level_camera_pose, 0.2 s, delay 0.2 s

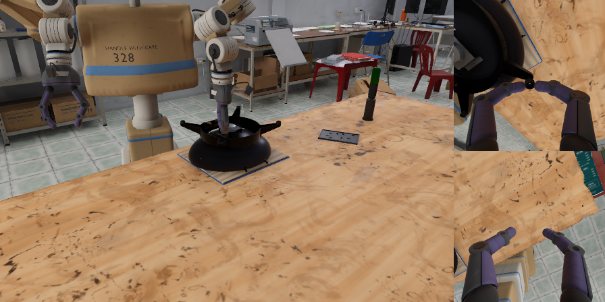R -430 322 849, 4 94 -34, -99 0 -13, 46, tips 0 -31 146, 0 31 147. L -15 386 937, -1 100 -1, 15 -1 -99, 13, tips 0 16 129, 0 -14 130. Base. Camera 542, 0 43 90, 100 0 0
R392580462504594466401500487046t500500500i500500500 L496596484499600499515499401013t500500500i500500500 B500500500

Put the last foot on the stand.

L494601484499600500512500401011t500500499i500501500
